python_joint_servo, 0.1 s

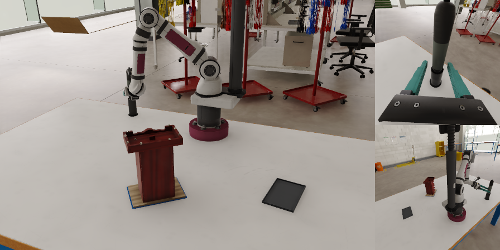R joints 66 43 129 -124 76 -29, -49 -411 117, -70 -59 -40, -65 76 -1, 52. Camera 1274 463 649, -83 -37 -41, -40 92 -2
arm.servo_j([1.147, 0.751, 2.259, -2.163, 1.325, -0.509])
arm.gripper.move(0.052)

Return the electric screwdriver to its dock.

arm.servo_j([1.069, 0.748, 2.280, -2.095, 1.340, -0.497])
